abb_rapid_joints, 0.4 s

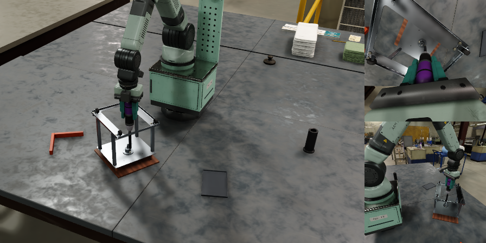R joints 1 32 1 110 -1 38 -11, 455 -27 215, 0 0 -100, -21 98 0, 33. Camera 1627 648 1026, -79 -31 -53, -39 92 4
MoveAbsJ [0.6,32.0,1.2,109.9,-1.0,38.0,-10.7], vmax, fine, tool0;
g_MoveTo 33.0;

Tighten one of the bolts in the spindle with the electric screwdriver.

MoveAbsJ [0.6,32.8,1.2,110.1,-1.0,37.0,-10.7], vmax, fine, tool0;
g_MoveTo 0.0;
